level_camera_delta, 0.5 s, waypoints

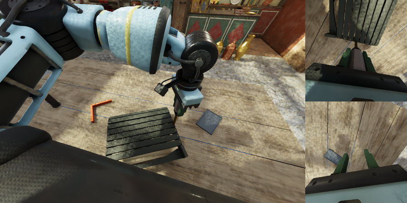R 507 283 115, 0 100 -1, 22 -1 -98, 46. L 96 309 224, 0 100 0, -21 0 98, 34. Base. Head 15 50. Camera 540, 0 77 64, 100 0 0

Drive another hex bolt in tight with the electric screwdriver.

R500500500 L500504500500500499467 B500500500 E500500
